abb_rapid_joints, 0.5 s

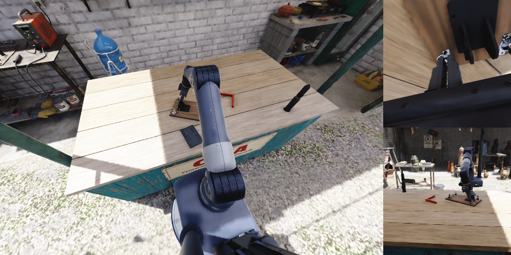R joints 7 66 46 17 62 -75, 709 -24 815, 14 25 -96, -87 49 0, 5. Torso joints 455. Base. Camera 10 131 1469, 54 -18 -82, -31 -95 0
MoveAbsJ [7.4,66.1,46.1,17.4,62.1,-75.4], vmax, fine, tool0;
g_MoveTo 5.3;
Set_torso [455.0];
Set_base [0.0,0.0,0.0];

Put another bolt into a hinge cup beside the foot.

MoveAbsJ [7.4,66.8,46.5,17.6,61.0,-75.8], vmax, fine, tool0;
g_MoveTo 0.2;
